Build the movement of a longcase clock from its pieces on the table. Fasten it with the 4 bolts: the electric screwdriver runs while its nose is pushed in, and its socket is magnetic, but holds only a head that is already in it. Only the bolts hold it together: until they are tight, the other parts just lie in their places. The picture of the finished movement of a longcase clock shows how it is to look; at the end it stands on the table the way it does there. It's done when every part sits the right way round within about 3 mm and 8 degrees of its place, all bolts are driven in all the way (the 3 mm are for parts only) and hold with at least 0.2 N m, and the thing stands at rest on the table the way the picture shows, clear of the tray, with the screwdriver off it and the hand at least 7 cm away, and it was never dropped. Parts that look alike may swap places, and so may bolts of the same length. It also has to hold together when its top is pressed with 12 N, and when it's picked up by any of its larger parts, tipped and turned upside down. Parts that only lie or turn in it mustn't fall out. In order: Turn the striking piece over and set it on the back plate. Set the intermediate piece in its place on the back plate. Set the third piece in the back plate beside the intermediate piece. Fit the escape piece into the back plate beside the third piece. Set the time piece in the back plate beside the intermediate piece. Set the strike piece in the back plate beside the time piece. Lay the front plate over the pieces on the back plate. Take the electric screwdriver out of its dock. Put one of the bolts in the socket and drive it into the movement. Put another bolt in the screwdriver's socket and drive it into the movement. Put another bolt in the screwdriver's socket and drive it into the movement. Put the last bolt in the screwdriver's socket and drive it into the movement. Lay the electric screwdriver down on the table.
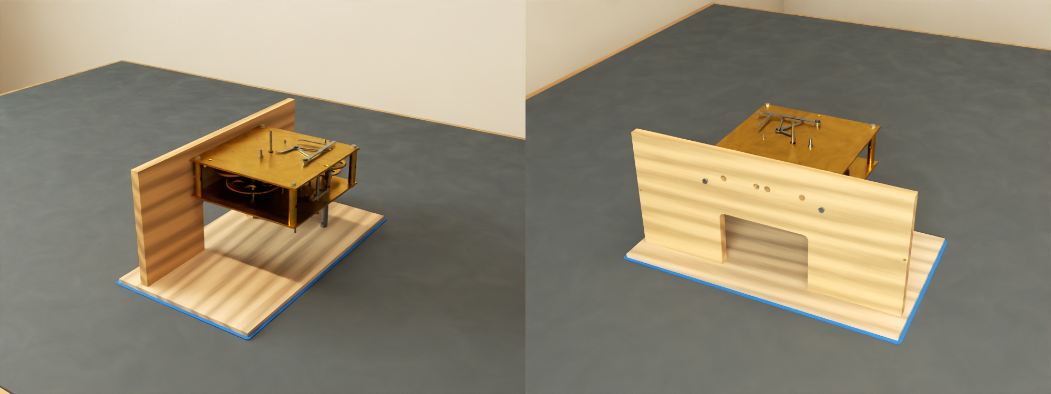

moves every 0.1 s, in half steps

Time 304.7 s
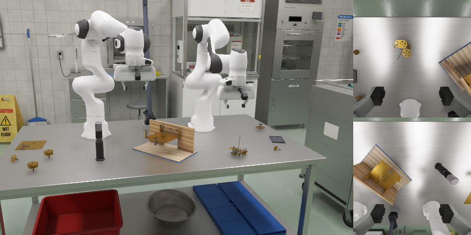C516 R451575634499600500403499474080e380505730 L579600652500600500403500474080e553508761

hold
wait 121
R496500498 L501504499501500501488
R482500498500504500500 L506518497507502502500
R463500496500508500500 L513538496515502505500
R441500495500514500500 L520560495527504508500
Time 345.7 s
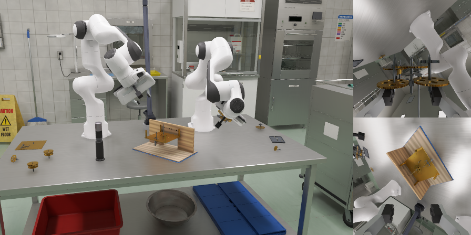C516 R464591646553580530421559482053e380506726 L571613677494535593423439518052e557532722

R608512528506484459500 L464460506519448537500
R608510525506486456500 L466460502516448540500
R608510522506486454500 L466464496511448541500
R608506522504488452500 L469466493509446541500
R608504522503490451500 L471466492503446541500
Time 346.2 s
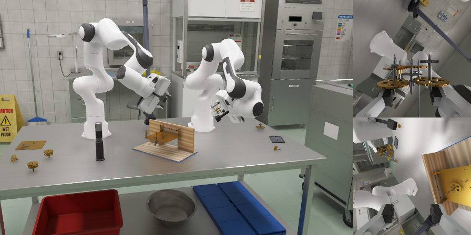C516 R492594652573553542452584476053e392509715 L562604678446514583449416480052e566534722

R608500522502492449500 L473464489500448541500
R608500519502492446500 L478466485494448541500
R608496519502494443500 L482468484493446539500
R600498516500496445500 L485470484489448538500
R592494513500498448500 L486470483487450536500
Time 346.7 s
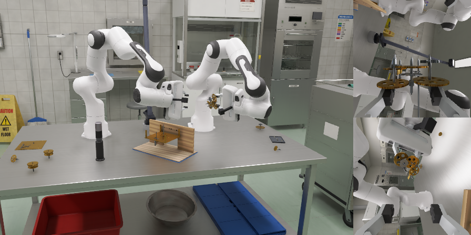C516 R519594658586515549497597475053e405519703 L556595674414491551494404472052e572529729

R572496507501500458500 L492476486488458531500
R549498506502500470500 L496484490491468519500
R525498501501500483500 L497490494494482511500
L500496497498492504500
hold
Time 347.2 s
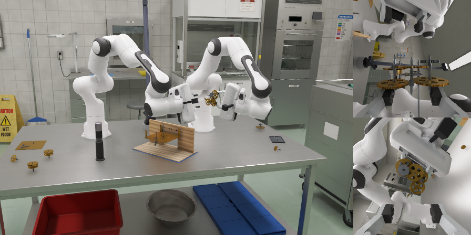C516 R531593659586495551520595475053e412526696 L554591672407479531515403481052e573526733

hold
R500500500
hold
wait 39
R504500502
R518500508
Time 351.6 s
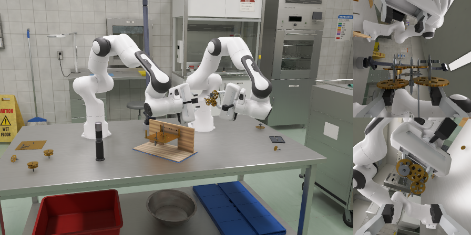C516 R531593659586495550520595476053e412526696 L554591672407479531515403480052e573526733

R532500517
R543500523
R546500523500502497500
R539500521
R529500517
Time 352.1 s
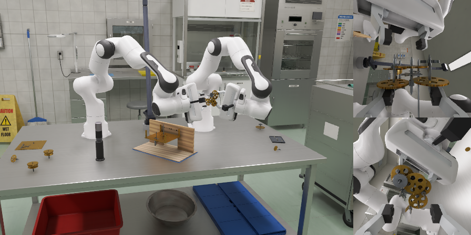C516 R541593664586494550521595476053e416529696 L554591672407479531515403480052e573526733

R521498513
R518498511
R517500509
R517500509
hold
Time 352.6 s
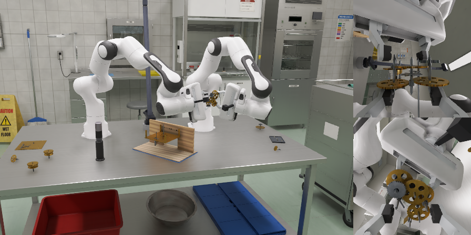C516 R546593667587494550521595476053e418530697 L554591672407479531515403480052e573526733

hold
hold
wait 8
R500500500500500500460
R500500500500500500460
R500500500500500500460
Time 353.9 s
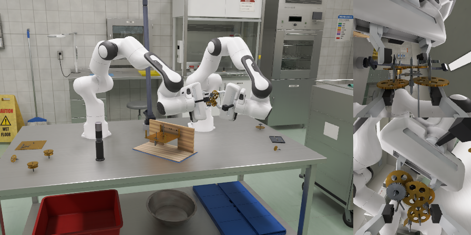C516 R546593667587494550521595475046e419530697 L554591672407479531515403480052e573526733

R500500500500500500460
R500500500500500500490
R500500500500500500490
R500500500500500500490
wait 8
L500500500500500500514
L500500500500500500508
hold
hold
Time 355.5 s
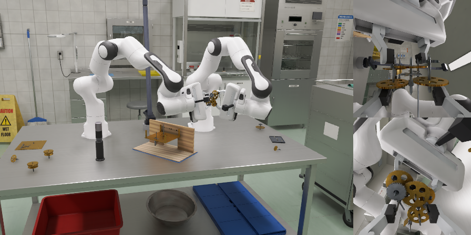C516 R546593667587494550521595475046e419530697 L554591672407479531515403480060e573526733

hold
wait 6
L507500499
L516502496
L527506494
L533508488
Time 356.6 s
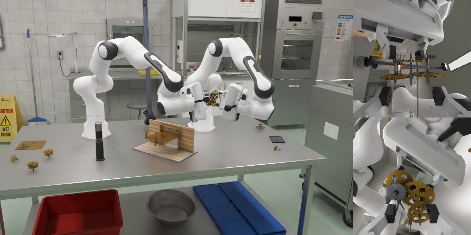C516 R546593667587494550521595475046e419530697 L558592671407479531515403480060e574527732

L542510486
L547510483
L543512487
L530508491
L516504493
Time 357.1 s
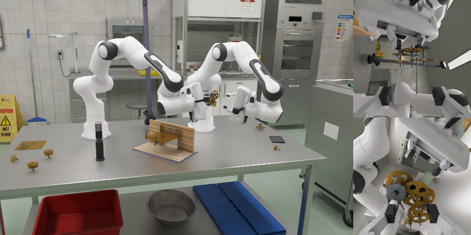C516 R546593667587494550521595475046e419530697 L568595668407479531515403480060e580533728

hold
hold
hold
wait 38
R499500501499498501500 L501502501500500497500
R487496504493492510500 L504506507498500486500
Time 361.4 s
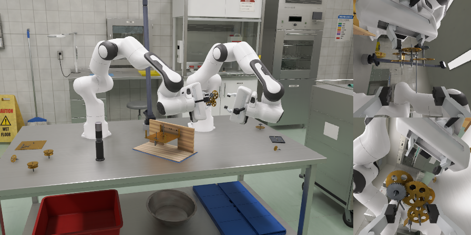C516 R546593667586494550520595475046e419530697 L568595667407480531515403480060e580534728

R471492508485484516500 L509512513495498472500
R456490511474474525500 L515518522493498454500
R443496512466466531500 L522524529495498442500
R435502512461462531500 L523524530492498436500
R430510508458462531500 L526528531492496433500
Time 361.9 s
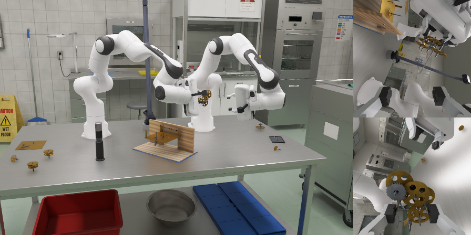C516 R534592670571525565508590456046e414524701 L573600673406519529476404485060e573523737

R428520505457460530500 L526528531492496433500
R426522500454460527500 L529524531492496433500
R427526495451460524500 L540514525490496433500
R428526493450460520500 L552504520488494435500
R430528489450462517500 L566492515487490433500
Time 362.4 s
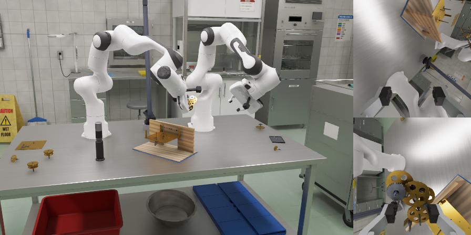C516 R516598670539566565511566426046e409519707 L583605680431569522428432489060e562510756

R431530485449462512500 L573486514485488434500
R436530481447462511500 L579480514485488434500
R437528477446462507500 L579480514485488437500
R440526474448462502500 L579480511485488437500
R444524475448462500500 L572482510486490442500
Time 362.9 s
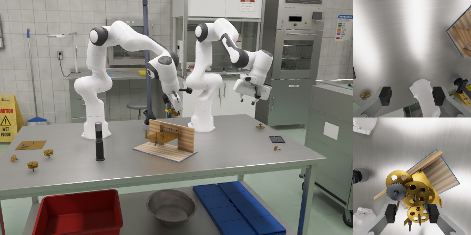C516 R499605664516592537536529411046e403513714 L603600683477597506404478485060e555505775

R451526474451464497500 L554486507489492456500
R460528477456468494500 L532490505492496471500
R474538484472480496500 L517496503498498486500
R488544493485492498500
R496542498494498500500
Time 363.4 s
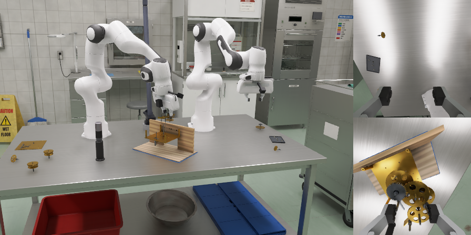C516 R491614659514598510556501417046e398510718 L611598685500600500402500481060e553505781

R499530501
R500516500
hold
hold
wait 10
R497502500
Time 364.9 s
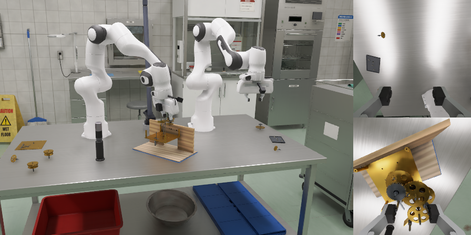C516 R491618660514599510556500417046e400511717 L611598685500600500402500482060e553505781

R496510498
R494516497
R493518498501500499500
R494512500
R497506500
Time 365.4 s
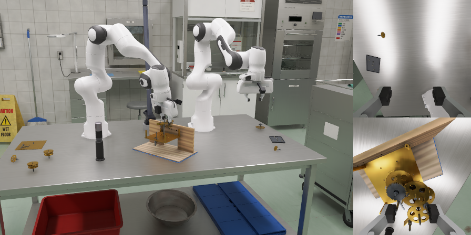C516 R489621659515598510556500417046e401512717 L611598685500600500402500482060e553505781

hold
hold
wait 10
R500502500
R499502499
R499502499
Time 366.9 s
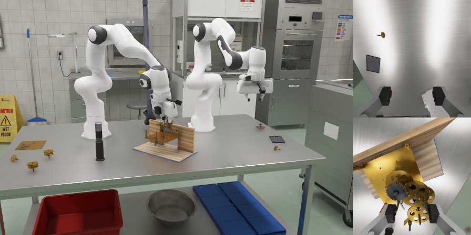C516 R489622659515598510556500417046e401512716 L611598685500600500402500482060e553505781

hold
R500502500
hold
hold
R500502500
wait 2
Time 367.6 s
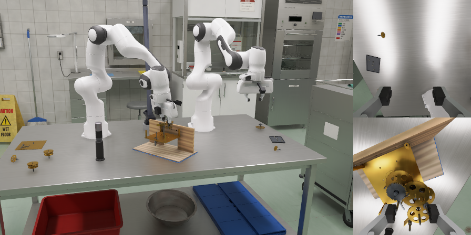C516 R489622659515598510556500417046e401512716 L611598685500600500402500482060e553505781

R499502501
R498504504
hold
R500504503
R501504499
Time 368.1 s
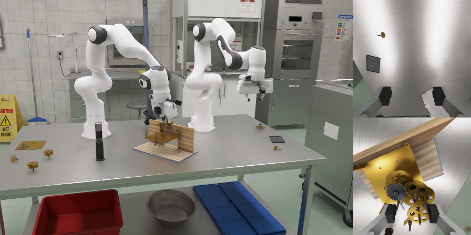C516 R489622659515598510556500417046e401512716 L611598685500600500402500482060e553505781

hold
R501504499
R501502499
R500502500
R500504503
R498504504
